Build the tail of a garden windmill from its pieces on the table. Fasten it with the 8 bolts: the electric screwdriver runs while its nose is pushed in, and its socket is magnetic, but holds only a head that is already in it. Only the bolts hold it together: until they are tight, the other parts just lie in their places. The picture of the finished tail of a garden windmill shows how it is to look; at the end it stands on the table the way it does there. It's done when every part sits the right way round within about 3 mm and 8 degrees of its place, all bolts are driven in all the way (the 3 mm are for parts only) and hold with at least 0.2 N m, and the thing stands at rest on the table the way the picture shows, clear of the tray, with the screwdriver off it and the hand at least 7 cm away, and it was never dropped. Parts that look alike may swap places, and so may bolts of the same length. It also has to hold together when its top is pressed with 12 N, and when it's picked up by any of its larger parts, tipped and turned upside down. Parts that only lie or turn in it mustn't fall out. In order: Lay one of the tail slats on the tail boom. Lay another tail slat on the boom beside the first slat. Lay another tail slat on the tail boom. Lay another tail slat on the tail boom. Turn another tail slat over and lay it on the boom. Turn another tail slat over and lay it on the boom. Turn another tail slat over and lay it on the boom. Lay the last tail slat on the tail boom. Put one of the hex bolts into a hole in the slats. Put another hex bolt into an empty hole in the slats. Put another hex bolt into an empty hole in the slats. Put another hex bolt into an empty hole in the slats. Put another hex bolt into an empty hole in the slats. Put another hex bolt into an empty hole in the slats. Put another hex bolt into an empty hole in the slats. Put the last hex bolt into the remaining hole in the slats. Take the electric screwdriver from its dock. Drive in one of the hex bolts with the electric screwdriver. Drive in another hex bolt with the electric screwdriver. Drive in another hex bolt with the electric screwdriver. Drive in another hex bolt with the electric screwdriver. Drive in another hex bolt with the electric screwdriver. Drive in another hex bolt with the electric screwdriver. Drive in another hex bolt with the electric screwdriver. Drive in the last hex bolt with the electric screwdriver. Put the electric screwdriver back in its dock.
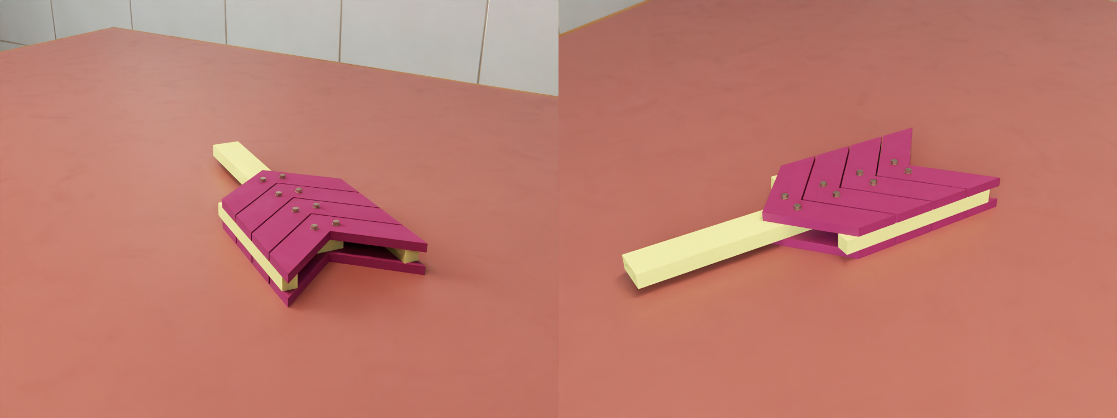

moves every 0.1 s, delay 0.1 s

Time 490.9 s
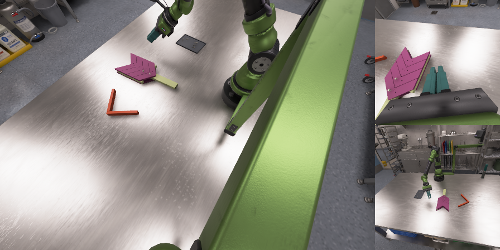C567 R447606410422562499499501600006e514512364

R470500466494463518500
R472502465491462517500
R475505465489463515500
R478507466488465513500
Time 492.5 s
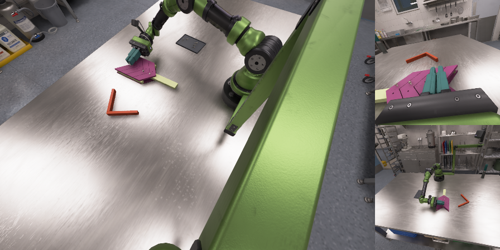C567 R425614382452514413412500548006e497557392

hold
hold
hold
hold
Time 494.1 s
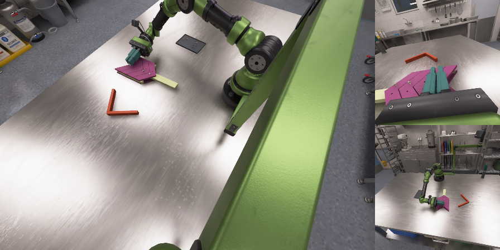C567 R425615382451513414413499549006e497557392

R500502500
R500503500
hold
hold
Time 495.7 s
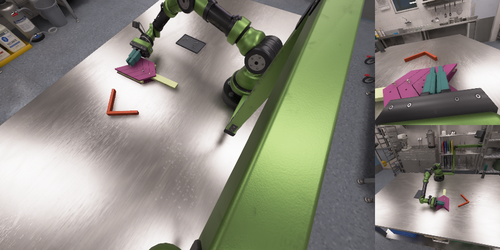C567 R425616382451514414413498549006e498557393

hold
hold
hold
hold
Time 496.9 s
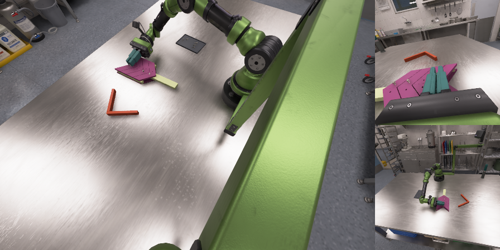C567 R425616382451514414413498549006e498557393

hold
hold
hold
hold
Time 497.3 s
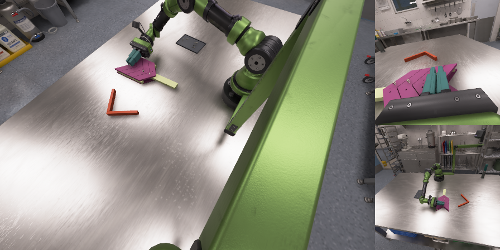C567 R425616382451514414413498549006e498557393

hold
hold
hold
hold
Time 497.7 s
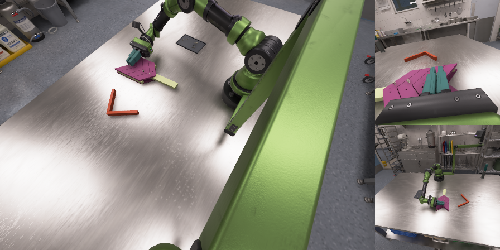C567 R425616382451514414413498549006e498557393

hold
hold
hold
hold
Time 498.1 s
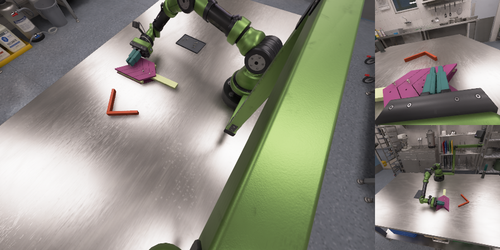C567 R425616382451514414413498549006e498557393

hold
hold
hold
hold
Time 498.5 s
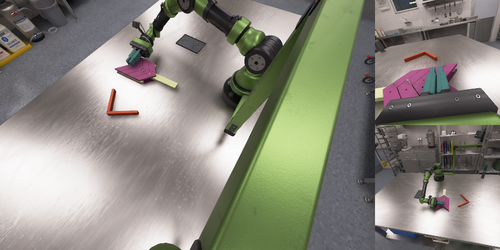C567 R425616382451514414413498549006e498557393

hold
hold
hold
R500501500
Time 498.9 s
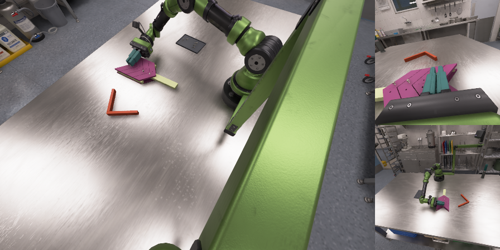C567 R425616382451514414413498549006e498557393

R500502500500500500507
hold
hold
hold
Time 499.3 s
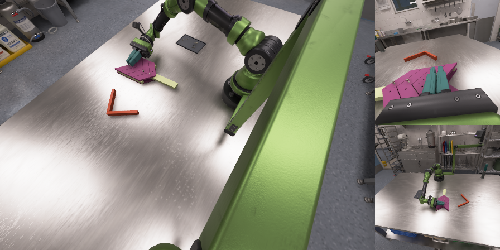C567 R425617382451514414413498549006e498557393

hold
R500499500
R500497500
R501491501500501500500
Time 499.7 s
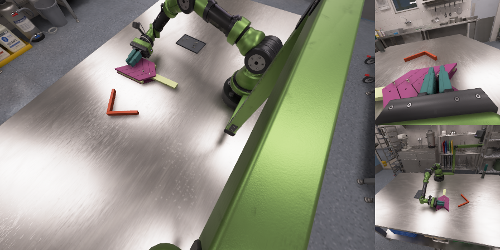C567 R425617382451514414413498549013e498557393

R503485503502502499495
R510482511506504496500
R519482518510506493495
R528485526513509490497
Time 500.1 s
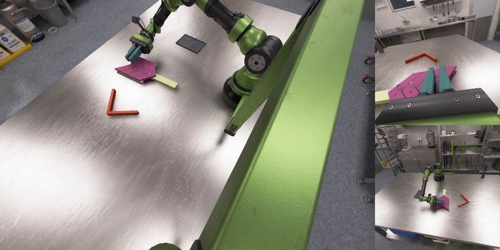C567 R427611384449518416415498552007e500550392

R535489531516511487500
R540494533518512485500
R543498533519512484500
R545501534518512482500
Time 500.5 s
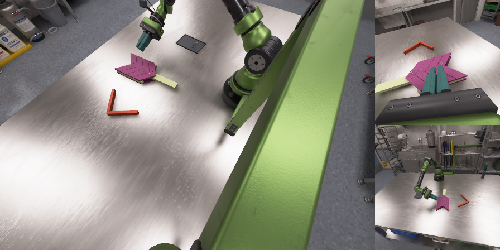C567 R441606396442545432424499565007e508530386

R547503533517513481500
R550505532517513480500
R552506531516513478500e507481475
R553508529515514477500
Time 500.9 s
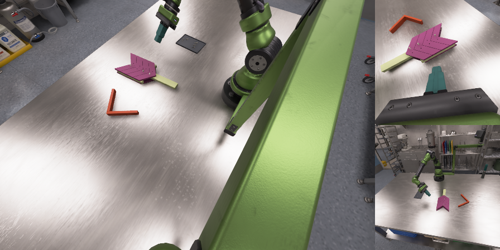C567 R461607410448575459438499578000e515517377

R555510526514514476500
R555514523513513475500
R554516521512513475500
R549519518510512478500
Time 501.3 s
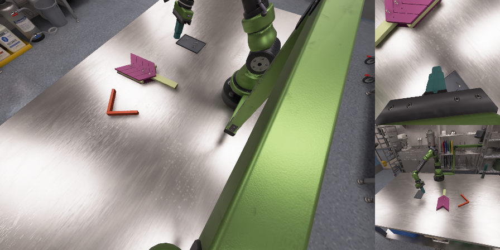C567 R484612422471595485455500589000e515512368

R542521514507511481500
R529521509505507486500
R516519505503504491500
R506514502
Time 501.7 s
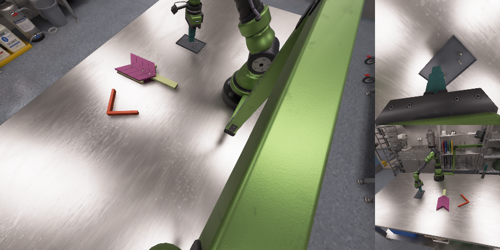C567 R501620428496600499469500595000e509516366

R502508501
hold
hold
hold
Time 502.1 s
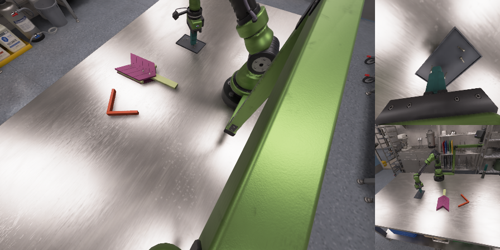C567 R503624428500600500471500596000e507518367

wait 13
R500501500
R500502500
R500503500
R500504500
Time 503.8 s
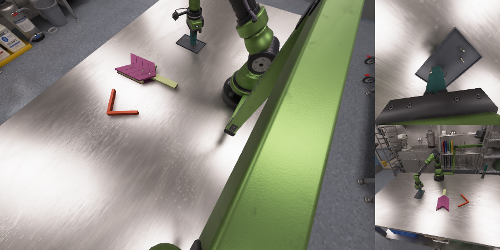C567 R503624428500600500471500596000e507519367

R500504500
R500504500
R500503501
R500503502
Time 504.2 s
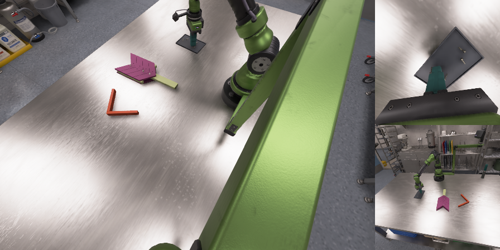C567 R503626428500600500471500596000e506519368

R499503503
R499503504
R499503505
R499503504
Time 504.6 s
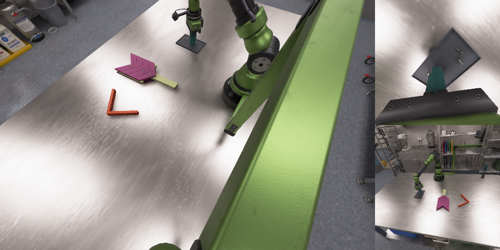C567 R502626430500600500471500596000e506520369

hold
R500503500
hold
hold
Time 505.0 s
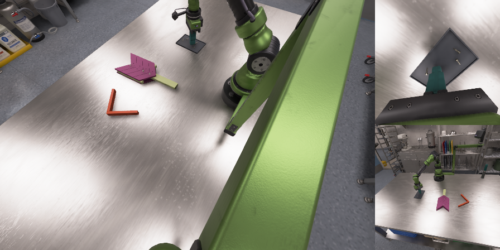C567 R502626431500600500471500596000e506521369

hold
hold
hold
hold
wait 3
